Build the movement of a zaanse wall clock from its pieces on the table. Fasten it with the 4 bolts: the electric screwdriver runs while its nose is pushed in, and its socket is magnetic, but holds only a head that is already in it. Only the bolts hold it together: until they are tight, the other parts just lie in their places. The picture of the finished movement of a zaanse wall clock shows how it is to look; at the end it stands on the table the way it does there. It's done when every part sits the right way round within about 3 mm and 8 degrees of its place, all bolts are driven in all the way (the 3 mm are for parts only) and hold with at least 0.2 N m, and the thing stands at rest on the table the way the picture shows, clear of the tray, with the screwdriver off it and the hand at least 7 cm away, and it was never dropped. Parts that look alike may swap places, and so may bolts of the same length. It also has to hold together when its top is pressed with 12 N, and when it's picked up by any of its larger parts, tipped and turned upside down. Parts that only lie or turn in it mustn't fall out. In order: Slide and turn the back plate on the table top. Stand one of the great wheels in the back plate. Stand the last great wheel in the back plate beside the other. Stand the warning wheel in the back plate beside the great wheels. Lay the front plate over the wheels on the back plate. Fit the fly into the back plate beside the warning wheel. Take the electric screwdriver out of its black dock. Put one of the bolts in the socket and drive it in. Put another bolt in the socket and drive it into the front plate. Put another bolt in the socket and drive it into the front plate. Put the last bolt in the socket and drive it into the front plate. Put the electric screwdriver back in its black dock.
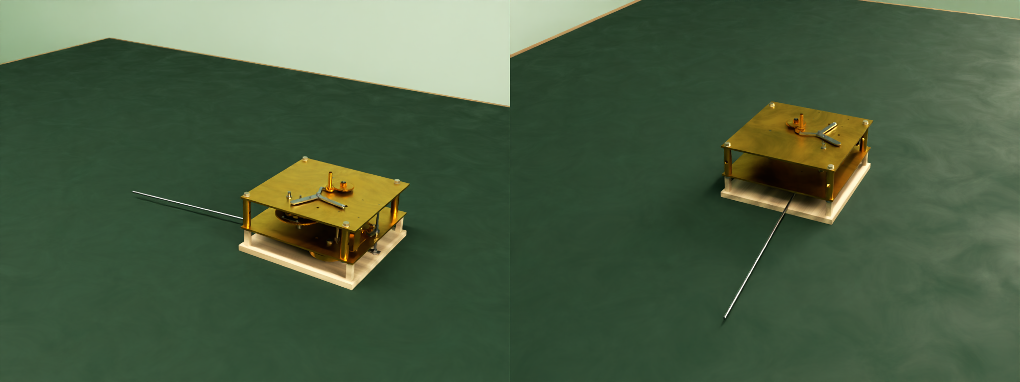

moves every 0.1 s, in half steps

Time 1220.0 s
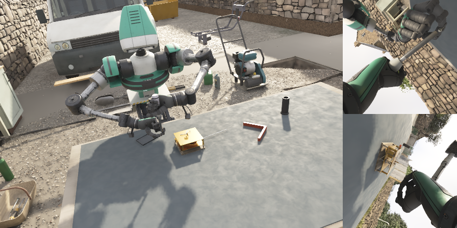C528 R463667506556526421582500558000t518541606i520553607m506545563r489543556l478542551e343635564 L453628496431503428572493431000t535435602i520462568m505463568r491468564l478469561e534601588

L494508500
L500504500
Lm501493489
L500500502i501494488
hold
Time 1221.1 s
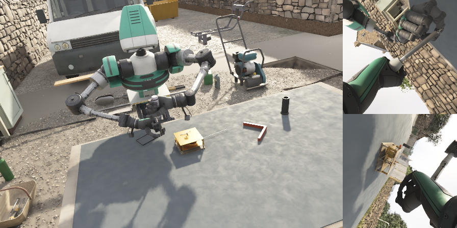C528 R463667506556526421582500558000t518541606i519553608m506545563r490542556l478542551e343635564 L453629496431503428572494431000t535435602i520462568m506463568r491468564l478469561e533602587

Rm500499503r500499502l501499502 Lm499493489
Rt500501499i499500500m500499503r500499503l501499503 Li500494489
Ri500500499m500499503r500499503
Rm500500503r500500503l500499502
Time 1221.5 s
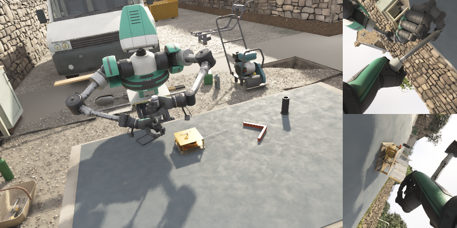C528 R463667506556526421582500558000t518541605i519554608m506544567r490541560l479541554e343635564 L453629496431503428572494431000t535435602i520462568m505463568r491468564l478469561e533602587

Ri500499499m500500503r500500502l500499502
Ll499490487
Rm500500502r500499501
Rl500500501 Li501494488
Rr500500501
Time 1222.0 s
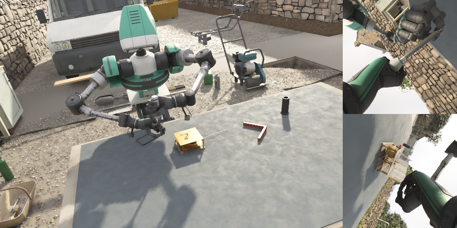C528 R463667506556526421582500558000t518541605i519554608m506544570r490541562l479540556e343635564 L453629496431503428572494431000t535435602i520462568m505463568r491468564l478469561e533602587

Rt499500500
Rm500500501 Lm500493489
Ri500499500
hold
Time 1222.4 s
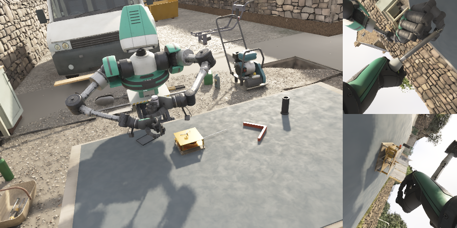C528 R463667506556526421582500558000t518541605i519554608m507543571r490541563l478540557e343635564 L453629496431503428572494431000t535435602i520462568m505463568r491468564l478469561e533602587

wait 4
Li502494488
hold
Rr500500501
hold
Lm501493489
hold
hold
Li501494488
hold
Lm500493489
hold
Ll500489487
Lm499493489
hold
hold
Li500494488
hold
hold
hold
Ll499490487
hold
hold
Li501494488
Lm500493489
L500498502500502500500t499495497
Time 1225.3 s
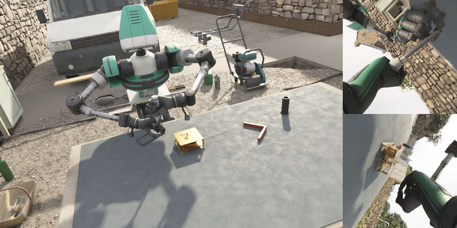C528 R463667506556526421582500558000t517541605i519554608m507543571r490541563l478540557e343635564 L453629496431503428572494431000t535435602i520462568m505463568r491468564l478469561e533602587

L499498506498506500500
L497498512496510499500
L494496515492514498500
L491498518492516498500
